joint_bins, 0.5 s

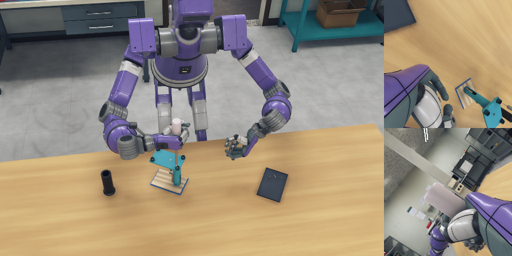R joints 76 29 -23 78 129 -80 24, 509 -68 329, -68 74 4, 74 68 3, 0, tips 35 63 103, 20 36 69, 6 36 69, -9 32 63. L joints 64 38 -25 100 89 -85 102, 495 82 163, -22 -97 -14, -36 -6 93, 2, tips 17 -35 106, 18 -60 107, 7 -44 74, -10 -40 66. Torso joints 379. Base. Camera 1502 -246 1362, -68 13 -72, 17 99 3

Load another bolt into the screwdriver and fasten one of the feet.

125 126 127 126 126 128 124 0 128 128 128 128 128 128 128 128 128 128 128 128 128 128 128 128 128 128 128 5 128 128 128 128 128 128 128 128 128 128 128 128 128 128 128 128
